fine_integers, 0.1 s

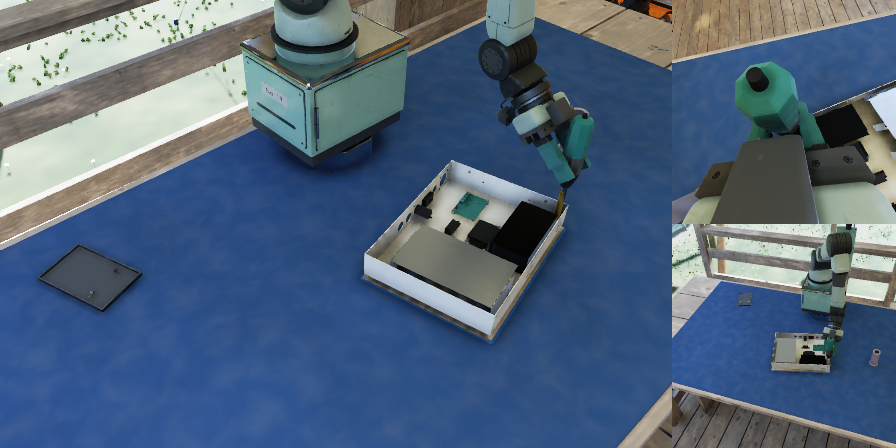R 484 125 146, 75 0 -66, 0 -100 0, 38. Camera 876 -760 830, -55 49 -68, 67 74 0
48352,12517,14572,28577,11,12953,3840

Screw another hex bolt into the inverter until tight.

48401,12269,14621,28571,16,12972,39
